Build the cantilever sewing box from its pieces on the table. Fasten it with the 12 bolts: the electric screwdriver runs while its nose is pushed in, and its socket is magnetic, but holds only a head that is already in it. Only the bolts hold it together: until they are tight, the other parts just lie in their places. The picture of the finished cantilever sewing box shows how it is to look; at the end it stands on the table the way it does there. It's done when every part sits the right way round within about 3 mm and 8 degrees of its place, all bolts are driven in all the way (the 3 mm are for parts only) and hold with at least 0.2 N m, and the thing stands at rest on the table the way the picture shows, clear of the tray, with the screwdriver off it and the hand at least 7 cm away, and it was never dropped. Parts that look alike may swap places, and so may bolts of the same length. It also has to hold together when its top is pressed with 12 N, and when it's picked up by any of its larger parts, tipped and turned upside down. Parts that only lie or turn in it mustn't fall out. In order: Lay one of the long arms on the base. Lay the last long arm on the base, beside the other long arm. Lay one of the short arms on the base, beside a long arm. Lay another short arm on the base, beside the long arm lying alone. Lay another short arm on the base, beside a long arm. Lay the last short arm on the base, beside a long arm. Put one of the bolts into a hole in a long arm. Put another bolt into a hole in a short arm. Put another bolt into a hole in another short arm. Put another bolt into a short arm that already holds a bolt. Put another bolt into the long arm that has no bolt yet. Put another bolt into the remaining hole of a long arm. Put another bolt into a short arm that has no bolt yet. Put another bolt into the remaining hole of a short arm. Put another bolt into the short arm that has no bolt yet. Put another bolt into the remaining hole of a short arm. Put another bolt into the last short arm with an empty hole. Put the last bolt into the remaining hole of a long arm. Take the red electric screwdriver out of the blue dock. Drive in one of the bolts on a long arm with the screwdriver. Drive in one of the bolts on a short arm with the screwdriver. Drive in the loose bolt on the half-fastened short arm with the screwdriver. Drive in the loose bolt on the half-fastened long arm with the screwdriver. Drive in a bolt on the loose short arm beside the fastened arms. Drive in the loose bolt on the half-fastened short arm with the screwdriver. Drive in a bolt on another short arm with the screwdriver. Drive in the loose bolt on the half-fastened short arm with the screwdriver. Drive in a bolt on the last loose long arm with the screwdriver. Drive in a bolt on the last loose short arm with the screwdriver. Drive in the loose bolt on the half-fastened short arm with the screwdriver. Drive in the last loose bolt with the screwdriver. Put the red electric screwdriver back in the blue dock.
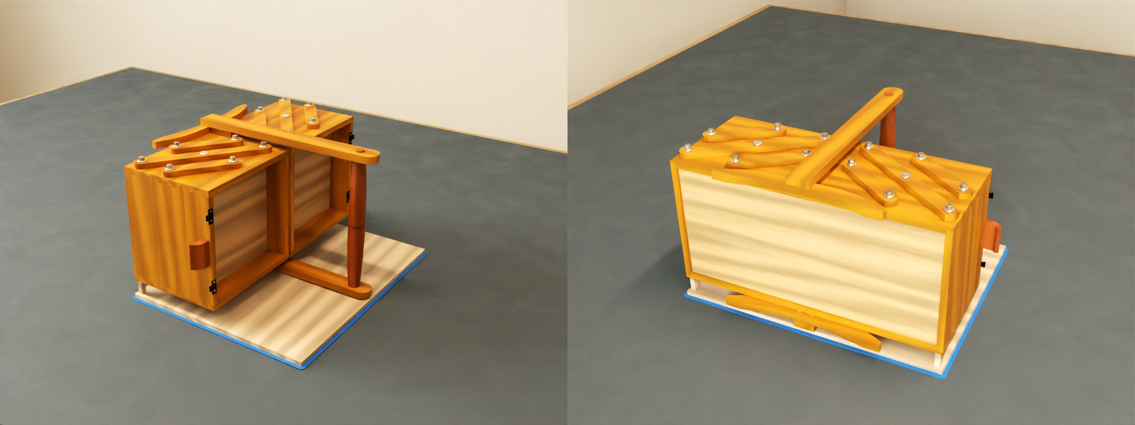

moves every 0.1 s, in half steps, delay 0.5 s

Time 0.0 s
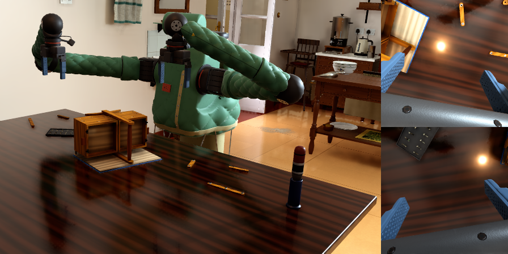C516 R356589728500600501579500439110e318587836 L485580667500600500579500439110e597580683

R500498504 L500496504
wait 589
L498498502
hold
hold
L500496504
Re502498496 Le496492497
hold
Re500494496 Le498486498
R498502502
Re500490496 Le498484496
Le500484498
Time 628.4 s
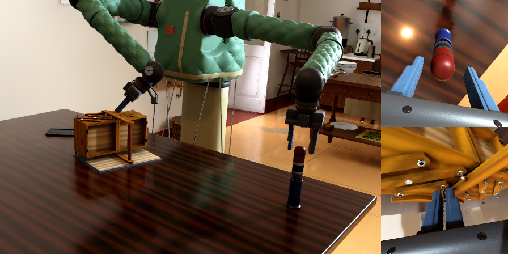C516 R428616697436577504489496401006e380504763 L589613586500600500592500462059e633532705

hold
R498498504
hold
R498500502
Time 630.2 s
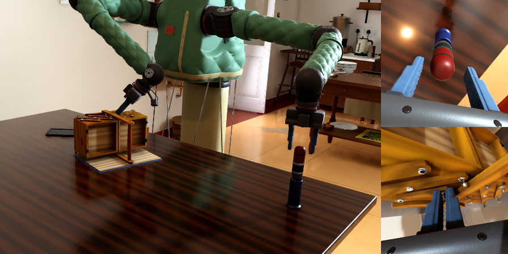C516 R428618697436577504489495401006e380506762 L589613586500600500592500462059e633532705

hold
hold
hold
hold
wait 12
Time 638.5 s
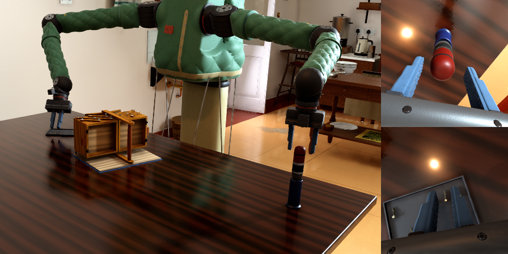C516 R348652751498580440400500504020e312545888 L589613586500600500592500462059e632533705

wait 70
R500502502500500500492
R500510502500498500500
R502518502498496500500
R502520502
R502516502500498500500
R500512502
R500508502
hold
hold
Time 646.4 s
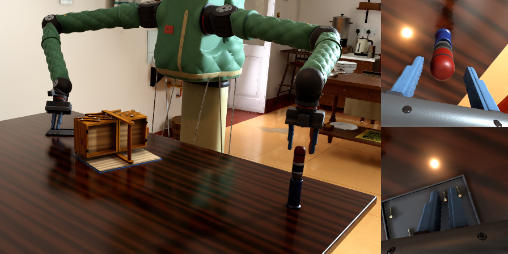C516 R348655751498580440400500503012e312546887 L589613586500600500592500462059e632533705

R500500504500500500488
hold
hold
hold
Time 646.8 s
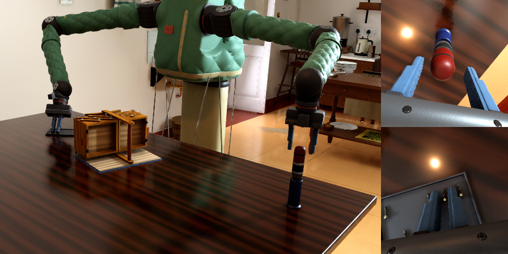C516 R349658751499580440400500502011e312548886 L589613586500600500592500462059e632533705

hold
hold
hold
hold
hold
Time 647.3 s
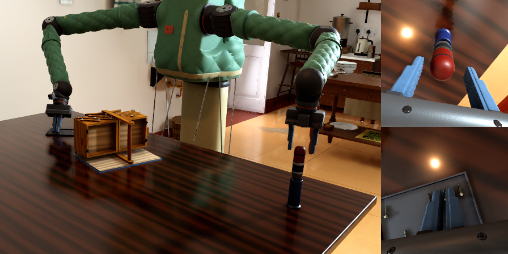C516 R349658751499580440400500502006e312548886 L589613586500600500592500462059e632533705

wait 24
R500494502
R502474500500500498500e496480484
R507450491503502496500
R518426480512504486500
R528418468521508477500e489424429
R535420454531514470500 Le486502488
R540428447538516467500e503458405
R547430442540518467500 Le484494488
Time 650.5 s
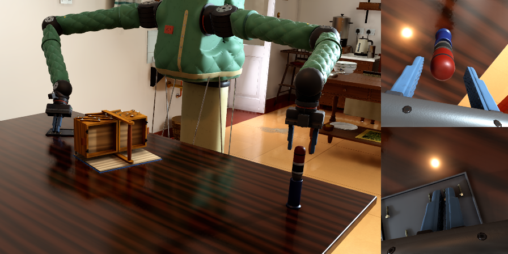C516 R349656751499580440400500502006e312547886 L589613586500600500592500462059e632534705

R554444447542518465500
R554444443543520469500
R557442437547520472500
R559450436549520474500e535490359
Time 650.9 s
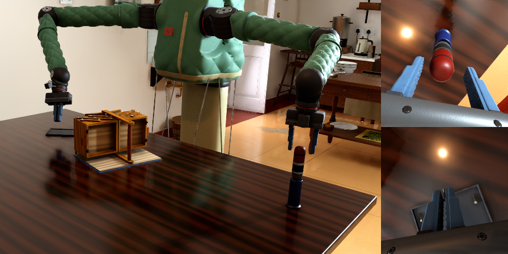C516 R354641744508587451401514509006e310532875 L590613587500600500592500462059e632535705

R559452434549520476500 Le484510486
R557458435548518480500e550502361
R559464434550518484500 Le486518488
R558458431553518488500
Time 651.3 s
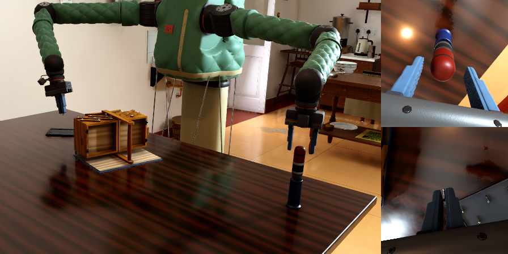C516 R364628732525594477410532530006e312528856 L589613586500600500592500462059e632533705

R558466431551516490500
R560478432549514490500
R562480432547514492500
R557490439536510498500e600524379
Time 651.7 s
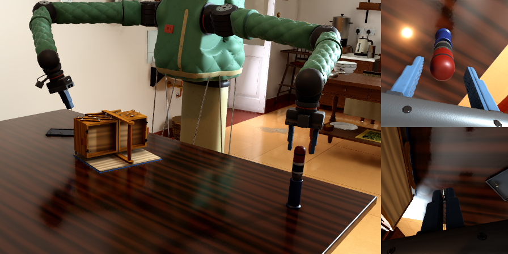C516 R377620717540591506422531554006e320527829 L589613586500600500592500462059e632534705

R550498446522504499500 Le480512484
R534508464
R520520485
R508510497
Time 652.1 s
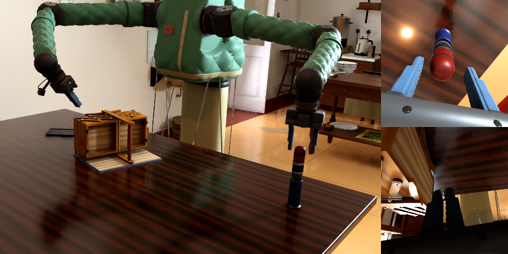C516 R389613702551579534432513572006e335528801 L589613586500600500592500462059e632532705

hold
R498498502500502500500
hold
R500498502500500500500
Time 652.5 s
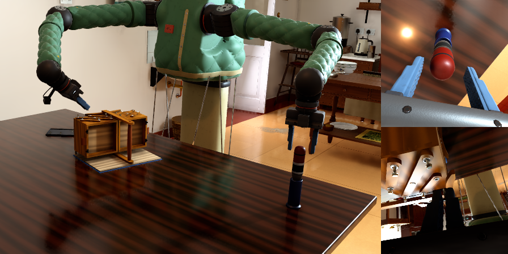C516 R400613690554571546435500576006e350531784 L589613586500600500592500462059e632532705

hold
hold
hold
hold
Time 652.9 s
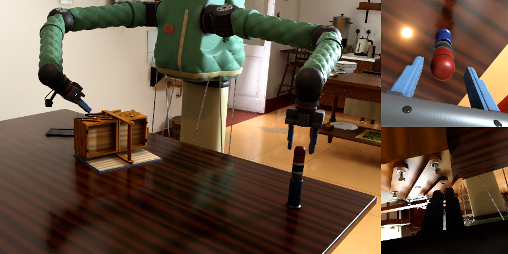C516 R401614689554571545435500576006e351532783 L589612586500600500592500462059e633532706

hold
hold
hold
hold
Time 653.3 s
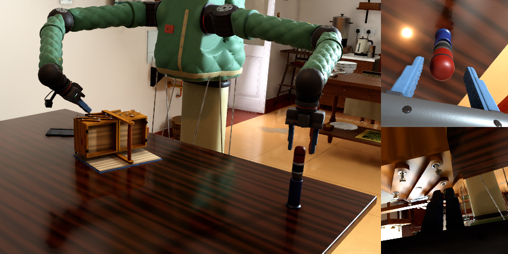C516 R401615689554571546435500576006e351532783 L589613586500600500592500462059e633532706

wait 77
R500498504
R500502504
R500504504498500498500
R500504504
R498504504
R498504504
hold
R500500502
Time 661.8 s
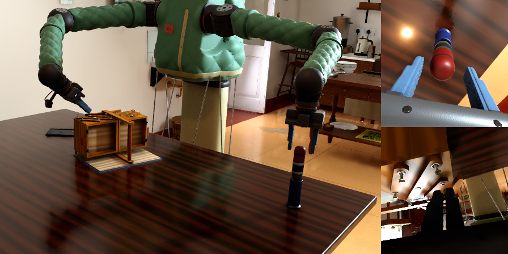C516 R401615689554571546435500576006e351533783 L589613586500600500592500462059e633532706

hold
R500498504
R501498506
R501498506
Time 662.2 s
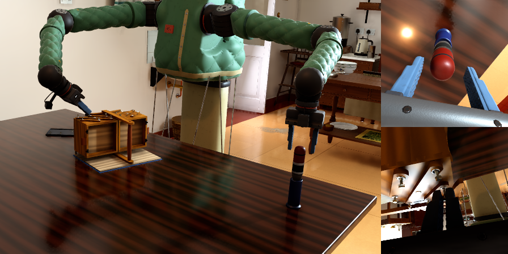C516 R401616689554571545435501576006e351534783 L589613586500600500592500462059e633532706

hold
R498498504
hold
R498500504
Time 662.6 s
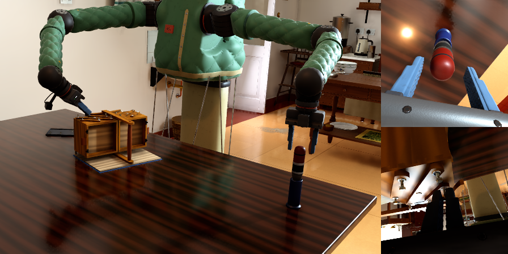C516 R401617689554571545435501576006e351534783 L589613586500600500592500462059e633532706

hold
hold
R500498502
hold
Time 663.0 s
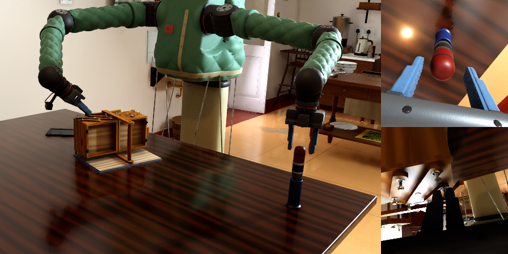C516 R401617689554571545435501576006e350534783 L589613586500600500592500462059e633532706

hold
hold
hold
hold
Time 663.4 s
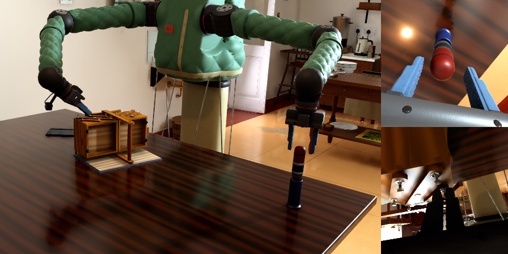C516 R401617689554571545435501576006e350534783 L589613586500600500592500462059e633532706

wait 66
R500496504500500500514
R500496504500500500504
R498496504
R495484511
R490468519498500500500
R477472545486498502500
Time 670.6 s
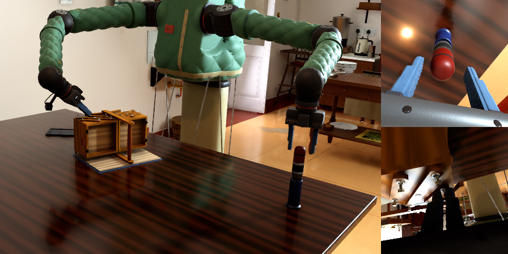C516 R401618689554571545435501576006e351534783 L589613586500600500592500462059e633532706

R462490573474494501500
R456508586460490503500
R459520581450486504503
R461526579446484506500
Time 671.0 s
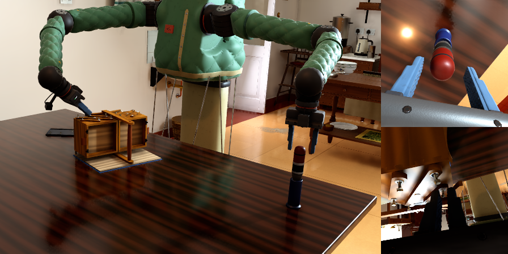C516 R401617690554571545435501576010e350534784 L589613586500600500592500462059e633532706

R463530579447482510504e440496606
R461532579447480512500
R461534577449480514500
R461540581450480518500
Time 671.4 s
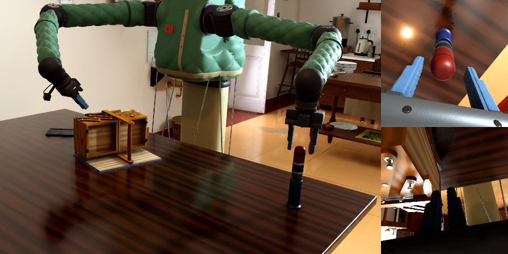C516 R394615702552579534432513572010e335528800 L589612586500600500592500462059e633532706

R465534577452480522504
R463536575453478524500
R463538575453478526500e480510597
R465540575455480530500
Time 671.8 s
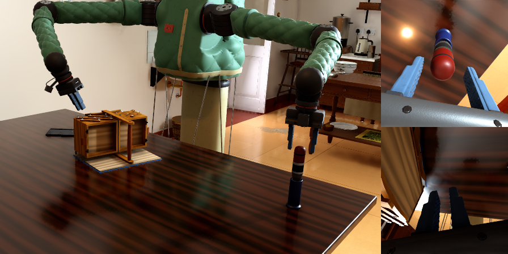C516 R387621718543590507422533553015e321526825 L589612586500600500592500462059e632532705

R465542577457480531500
R469546574460480533500
R470544572462482535500
R474546566469486530500
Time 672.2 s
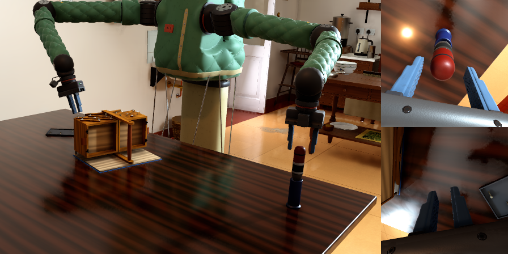C516 R378629734529593479410534527019e313527851 L589613586500600500592500462059e632532705

R475550559477490523500
R481548543486494514500e507540539
R487540526
R493524511
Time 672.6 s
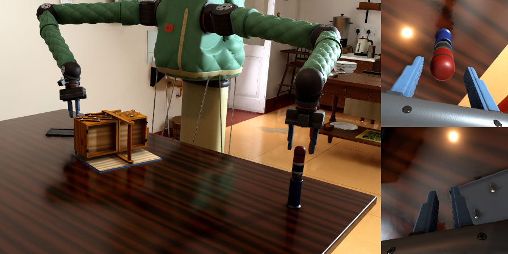C516 R371639750514588454402518505019e310533875 L589613586500600500592500462059e632532705

hold
hold
hold
hold
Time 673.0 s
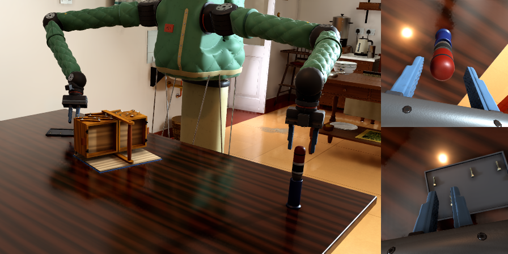C516 R367649762504580440400501495019e312544892 L589612587500600500592500462059e632533705

hold
hold
hold
hold
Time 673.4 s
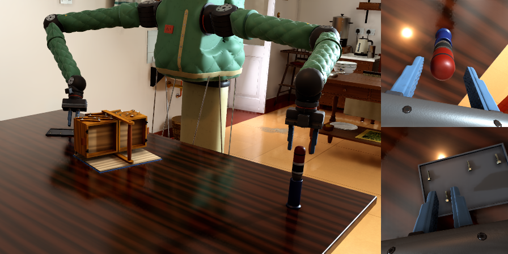C516 R366652763503580440400500495019e312545893 L589613586500600500592500462059e632533705

hold
hold
hold
hold
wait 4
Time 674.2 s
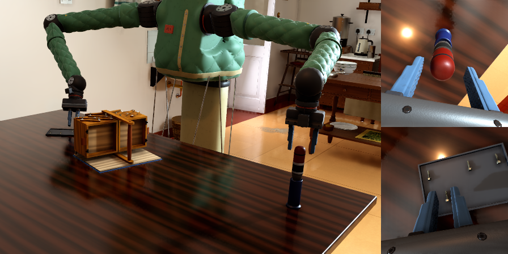C516 R366652763503580440400500495019e312545893 L589613586500600500592500462059e632533705

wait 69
R500502502500500500493
R500510502500498500500
R498518502e503522494
R498520502500498500500
R498516504e504524498
R498510502
R498508502
hold
R500500500498500500488
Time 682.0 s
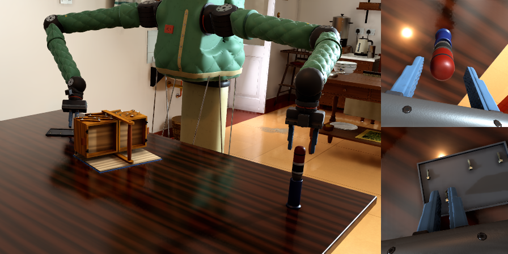C516 R366655763504580440400500494012e313547893 L589613586500600500592500462059e632533705

hold
R500500502
hold
hold
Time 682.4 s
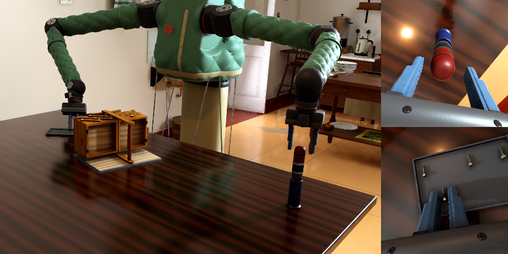C516 R365658763504580440400500493012e313551894 L589613586500600500592500462059e632533705

hold
hold
hold
hold
hold
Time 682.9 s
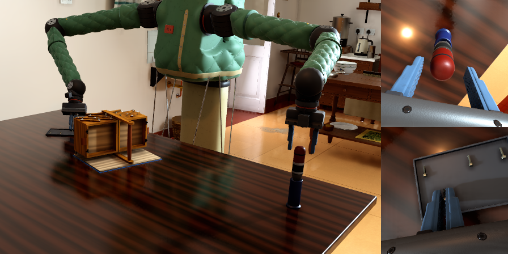C516 R365658763504580440400500493006e313551894 L589613586500600500592500462059e632533705

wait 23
R502492500
R506472497
R517450488503502496500e493472473
R535434474509504489500
R550428460516510480500
R559430453523514471500e489456409
R560434448528518464500
R562436448532520464500e497454392
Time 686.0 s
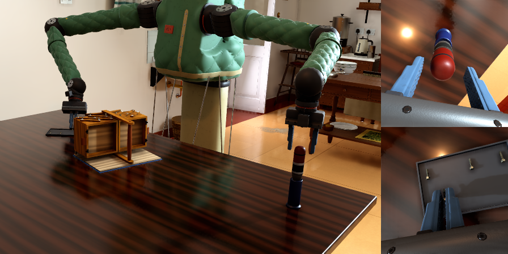C516 R366654762504580440400500494006e313550894 L589613586500600500592500462059e632533705

R563440452534520466500
R565442452534522468500
R568442449537522469500e515478389
R570444449537522471500
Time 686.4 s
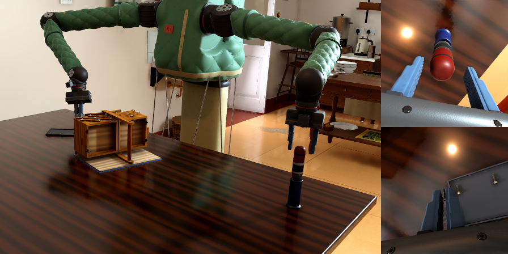C516 R377640753514585449402517503006e311542883 L590613586500600500592500462059e632533705

R568446447539522473500
R568452447541522475500e529496388
R568448443542522477500
R566454446542522481500
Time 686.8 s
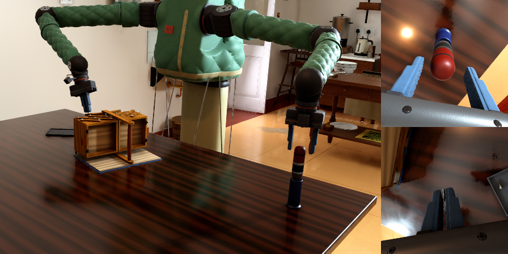C516 R390628742529590468411537526006e311534863 L589613586500600500592500462059e632533705

R566458446542520483500
R569460441544520485500
R569466441545520487500
R571468441547520488500
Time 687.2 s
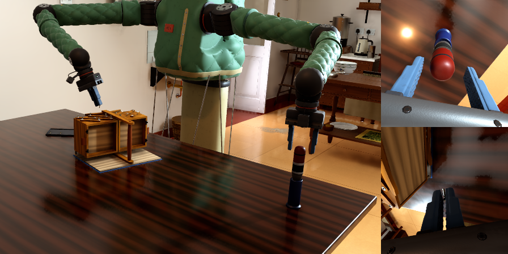C516 R405617730543590489425542551006e316531841 L589613586500600500592500462059e632532705

R572478443545516491500e575512386
R576486443543514493500 Le482516486
R570502447534512496500
R555524459522508497500
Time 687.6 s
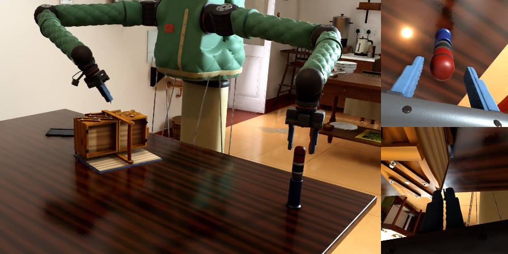C516 R419609717553584510439530574006e324531820 L589613586500600500592500462059e632532705

R537534473510504499500
R517536488504502500500
R506528497
hold
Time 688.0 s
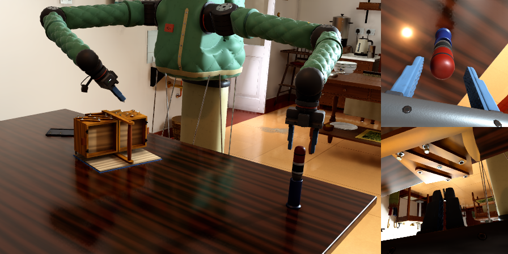C516 R435606704561574530450507586006e338532797 L589613586500600500592500462059e632532705

R500500502
hold
hold
hold
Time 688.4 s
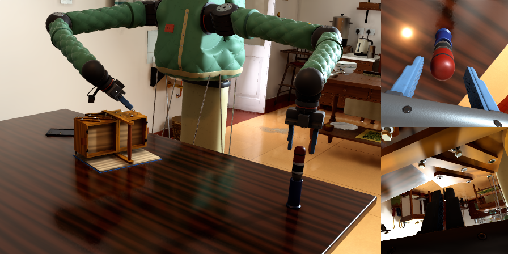C516 R442613698562570534452500588006e347538787 L589613586500600500592500462059e632532706

hold
hold
hold
hold
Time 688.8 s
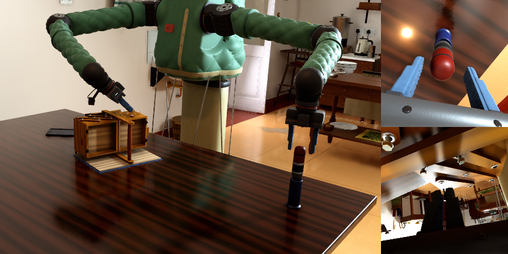C516 R442614698562570534452500588006e348539787 L590613586500600500592500462059e632532706

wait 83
R500498502
R502502502502500502500
R502504502502498502500
R502504502502498502500
R500504502
R500504502
R500504502
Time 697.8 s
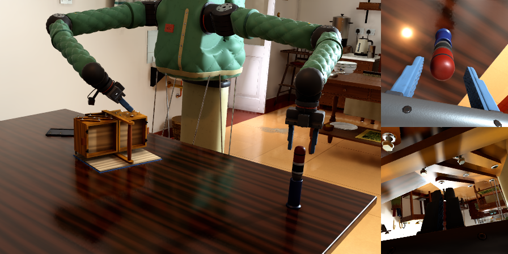C516 R442614698562571534452500588006e348539787 L589613586500600500592500462059e632532705

hold
R498500504
hold
hold
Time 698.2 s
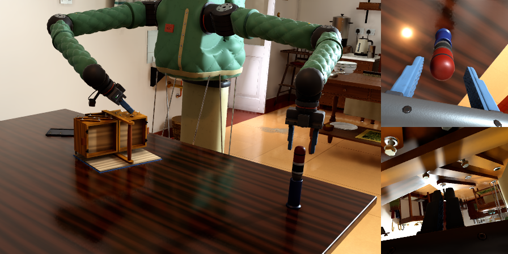C516 R442616698561571536452498587006e349539785 L589613586500600500592500462059e632532705

R498498504
R498498502
hold
R498498502
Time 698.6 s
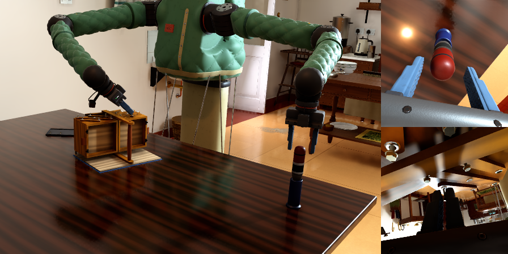C516 R442617698561571535452498588006e349540785 L589613586500600500592500462059e632532705

R498500502
R500502504
hold
hold
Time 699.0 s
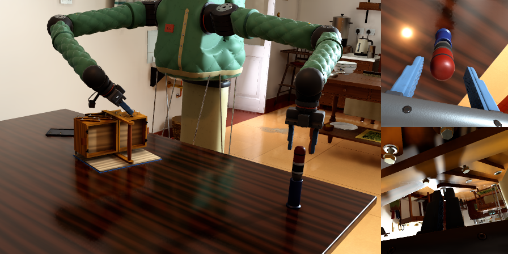C516 R442617698561571535452498588006e349540785 L589613586500600500592500462059e632532705

hold
hold
hold
hold
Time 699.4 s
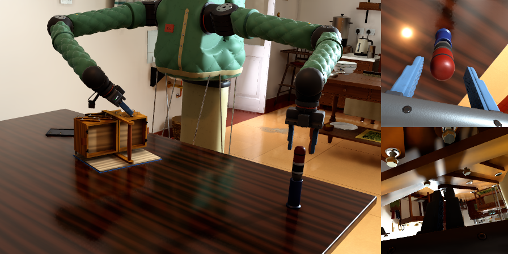C516 R442617698561571535452498588006e350541785 L589613586500600500592500462059e632532705

hold
hold
hold
hold
